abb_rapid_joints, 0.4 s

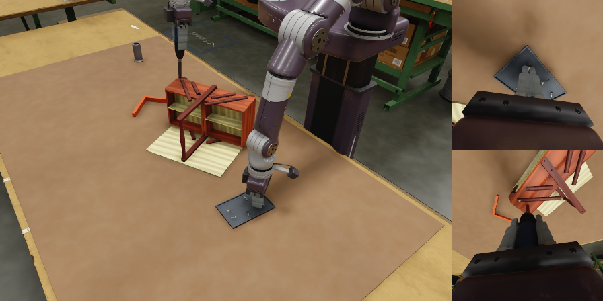R joints 12 27 10 121 0 17 -1, 402 -260 321, 8 -1 -100, 20 98 0, 34. L joints 5 74 37 54 0 15 -61, 454 219 17, 0 0 -100, 83 55 0, 2. Torso joints 873. Base. Camera 944 728 802, -45 -62 -64, -80 59 0
T_ROB_R: MoveAbsJ [11.9,26.9,10.1,121.2,0.3,16.9,-0.6], vmax, fine, tool0;
T_ROB_R: g_MoveTo 34.2;
T_ROB_L: MoveAbsJ [4.5,73.6,37.0,54.1,0.0,15.3,-60.8], vmax, fine, tool0;
T_ROB_L: g_MoveTo 1.7;
Set_torso [872.7];
Set_base [0.0,0.0,0.0];

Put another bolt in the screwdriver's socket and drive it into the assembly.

T_ROB_R: MoveAbsJ [-1.6,20.2,17.1,127.2,-3.0,-5.8,2.6], vmax, fine, tool0;
T_ROB_R: g_MoveTo 0.0;
T_ROB_L: MoveAbsJ [4.9,62.2,39.8,62.1,0.1,15.8,-58.3], vmax, fine, tool0;
T_ROB_L: g_MoveTo 0.0;
Set_torso [860.7];
